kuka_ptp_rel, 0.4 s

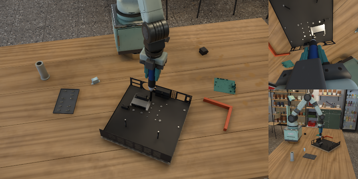R joints 8 30 14 120 -13 32 48, 408 -5 197, -1 0 -100, -54 -84 1, 32. Camera 1050 -164 892, -64 8 -76, 15 99 -2

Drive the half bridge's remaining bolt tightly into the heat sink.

PTP_REL {A1 0.19, A2 -0.31, A3 0.12, A4 0.00, A5 0.12, A6 0.30, A7 -0.19}
GRIP(0.1)
